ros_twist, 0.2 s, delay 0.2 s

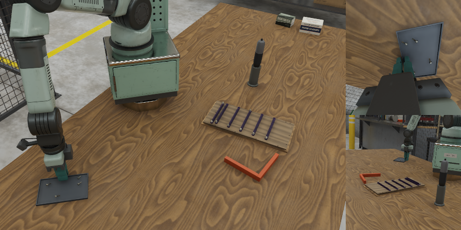R 361 -319 17, 0 0 -100, 100 -6 0, 9. Camera 1068 -148 809, -74 19 -65, 24 97 1

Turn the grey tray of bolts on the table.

twist: {linear: {x: 0.001, y: 0.000, z: 0.004}, angular: {x: 0.00, y: 0.00, z: 0.00}}
gripper: {position: 0.010}
